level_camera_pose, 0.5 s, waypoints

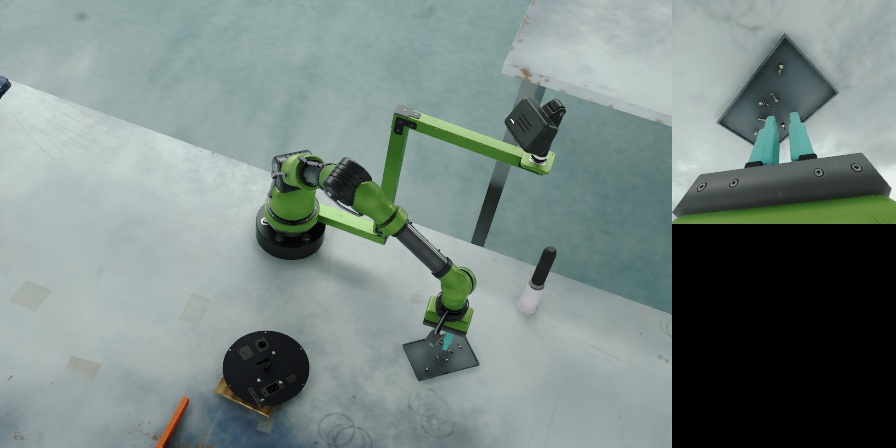R 370 1592 1074, 1 100 3, -95 0 31, 18. Camera 2383, 6 75 66, 100 -9 0
R592898519501600503405500531018

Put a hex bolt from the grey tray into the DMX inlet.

R593899518501600503404500529009
